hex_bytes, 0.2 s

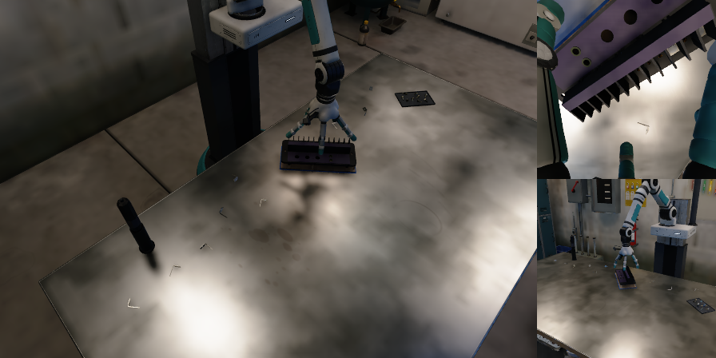R 175 849 935, 0 100 3, 8 -3 100, 158, tips 0 -90 146, 112 -36 130, 53 73 147, -53 73 147, -112 -36 130. Base. Camera 973, -1 76 65, 100 1 0

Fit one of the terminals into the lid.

7DA8398017FE8057C80AB80085281A7F28118037D77C881B82A7C881B80D80C801800800800
